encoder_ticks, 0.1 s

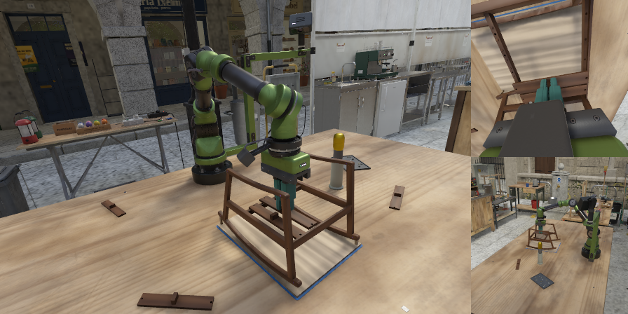R joints 21 41 29 76 -43 81 -110, 507 -28 127, 0 0 -100, 99 12 0, 7. Camera 871 -317 416, -84 41 -35, 47 88 -9
2285,2513,2376,2909,1556,2971,791,7

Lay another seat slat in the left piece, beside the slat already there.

2284,2518,2375,2908,1556,2966,794,0
